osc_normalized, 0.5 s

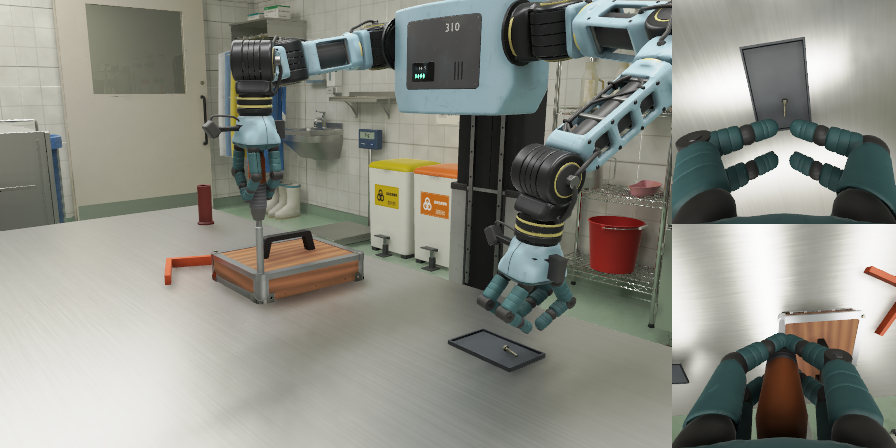R 557 -26 199, -1 -2 -100, -10 -99 2, 0, tips 21 -3 129, 19 6 130, -19 5 130, -19 -4 129. L 414 413 47, -3 -12 -99, -97 23 0, 9, tips 19 13 109, 19 -13 109, -19 -13 109, -19 13 109. Base. Camera 1093 836 366, -62 -75 -22, -77 64 -1

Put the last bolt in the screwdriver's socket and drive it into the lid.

[-0.001, -0.001, 0.003, 0.002, 0.012, -0.023, 1.00, 0.000, 0.000, 0.000, 0.000, 0.000, 0.000, 0.000, 0.000, 0.000, 0.000, 0.000, 0.000, 0.000, 0.000, 0.000, 0.000, 0.000, 0.000, 0.83, 0.000, 0.000, 0.000, 0.000, 0.000, 0.000, 0.000, 0.000, 0.000, 0.000, 0.000, 0.000, 0.000, 0.000, 0.000]
